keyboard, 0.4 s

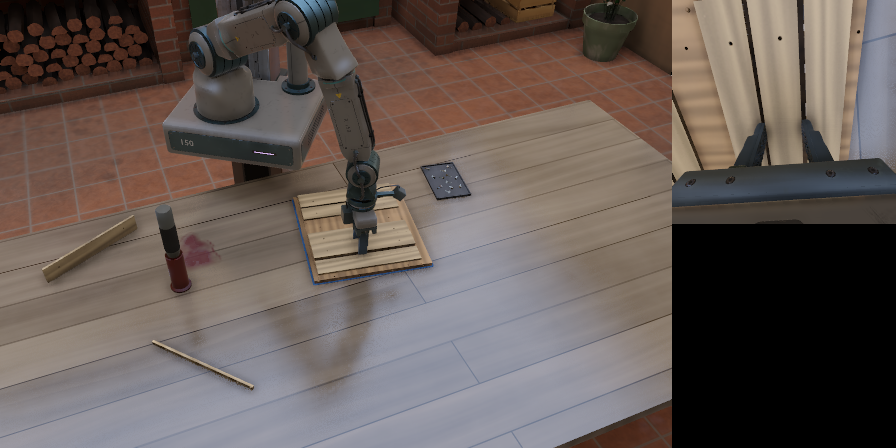R 54 1069 1137, -1 100 1, 21 1 -98, 42. Base. Camera 1097, 0 66 75, 100 0 0

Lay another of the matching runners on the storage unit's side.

> f1 z14
